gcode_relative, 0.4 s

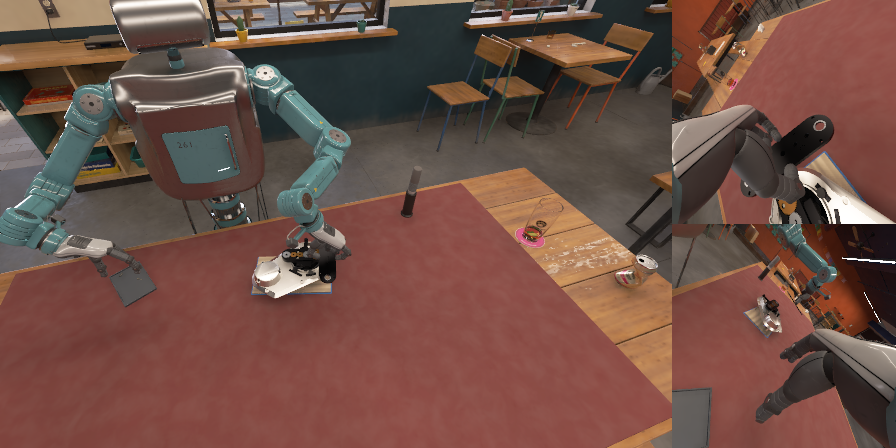R 461 -247 170, 12 17 -98, 23 95 19, 82, tips 15 0 126, 23 94 128, 6 100 126. L 561 299 145, -8 -15 -99, -24 -96 16, 27, tips 16 -18 107, 16 -75 108, 6 -45 63. Base. Camera 1102 160 850, -67 21 -71, 29 96 1

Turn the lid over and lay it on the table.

T1 G91 G1 X3.8 Y26.8 Z13.2 A3.7 B0.0 C-8.0 S77.7
T1 M100 (thumb) 0.2 2.9 0.0
T1 M100 (index) -0.2 -1.1 0.1
T1 M100 (middle) 0.0 -0.9 0.0
T2 G91 G1 X-17.5 Y-89.8 Z5.8 A-11.9 B5.0 C-6.5 S11.5
